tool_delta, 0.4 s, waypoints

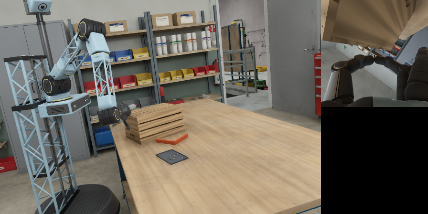R -234 302 1471, 18 15 97, -91 39 11, 0, tips 0 -13 158, 30 119 162, 0 10 160, -30 114 165. Base. Camera 1250, -3 20 98, 99 13 0

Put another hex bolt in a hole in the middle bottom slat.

R506505512502496507500t500501500i500500500m500499500 B500500500
